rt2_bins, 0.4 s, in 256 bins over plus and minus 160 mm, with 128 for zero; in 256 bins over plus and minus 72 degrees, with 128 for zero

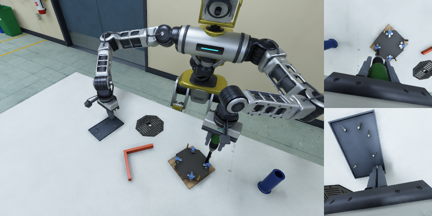R 352 -402 19, -3 1 -100, -35 -94 0, 2. L 454 103 158, 1 0 -100, -17 -99 0, 36. Base. Camera 856 24 658, -70 -21 -68, -32 95 4

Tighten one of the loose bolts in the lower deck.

0 140 171 147 140 125 146 243 128 128 128 128 128 128 194 128 128 128
